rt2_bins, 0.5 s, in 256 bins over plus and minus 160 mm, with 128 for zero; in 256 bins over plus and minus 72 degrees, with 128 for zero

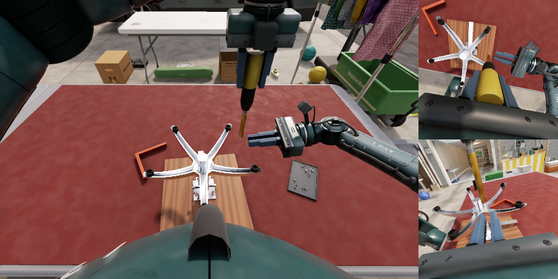R 459 -123 220, 1 98 -19, 100 0 2, 10. L 453 -86 408, -1 0 -100, 0 -100 0, 34. Base. Head 0 47. Camera 109 0 601, 68 0 -73, 0 -100 0

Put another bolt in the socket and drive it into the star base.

0 131 48 110 85 108 144 232 119 170 129 129 128 128 255 128 128 128 128 128
